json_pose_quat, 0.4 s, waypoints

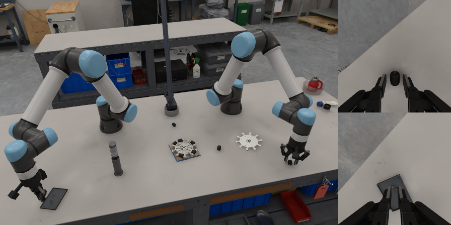R 607 -718 76, 0 0 -100, -71 -71 -1, 13. L 625 504 35, 0 0 -100, -62 -79 0, 36. Camera 1388 -263 958, -82 14 -56, 20 98 -4
{"right": {"position": [0.607, -0.718, 0.076], "rotation": [0.002, -0.923, 0.384, -0.001], "gripper": 0.013}, "left": {"position": [0.625, 0.504, 0.035], "rotation": [0.002, 0.946, -0.325, 0.000], "gripper": 0.036}}

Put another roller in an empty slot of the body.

{"left": {"position": [0.625, 0.504, 0.033], "rotation": [0.002, 0.946, -0.325, 0.001], "gripper": 0.000}}
